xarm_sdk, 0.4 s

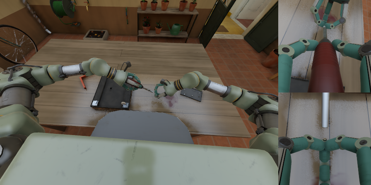R 427 -82 826, 2 70 -71, 88 -35 -32, 0, tips 0 -8 131, 6 4 131, -7 4 131. L 427 34 915, 0 -83 -56, -66 -42 62, 25, tips 0 22 145, 17 -10 145, -18 -9 145. Base. Camera 95 5 1365, 53 4 -85, 7 -100 0
right.set_servo_cartesian([426.6, -82.2, 826.4, -155.8, -38.6, 52.8])
right.set_gripper_position(0)
right.move_thumb(0.0, -8.0, 131.3)
right.move_index(6.4, 4.3, 131.3)
right.move_middle(-6.8, 3.8, 130.9)
left.set_servo_cartesian([426.8, 33.7, 915.3, 132.0, -33.2, -26.5])
left.set_gripper_position(150)
left.move_thumb(0.0, 22.0, 144.9)
left.move_index(16.7, -10.4, 144.7)
left.move_middle(-17.6, -9.3, 144.5)
base.move(0.0, 0.0, 0.0)

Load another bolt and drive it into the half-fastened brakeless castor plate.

right.set_servo_cartesian([425.0, -70.1, 836.4, -155.8, -39.3, 52.8])
right.move_thumb(0.0, -6.2, 130.2)
right.move_index(4.0, 3.0, 129.5)
right.move_middle(-4.8, 2.5, 129.4)
left.set_servo_cartesian([426.7, 33.8, 916.0, 132.1, -33.2, -26.6])
left.set_gripper_position(59)
left.move_thumb(0.0, 0.2, 133.8)
left.move_index(-8.4, 6.5, 126.7)
left.move_middle(8.4, 5.0, 126.5)
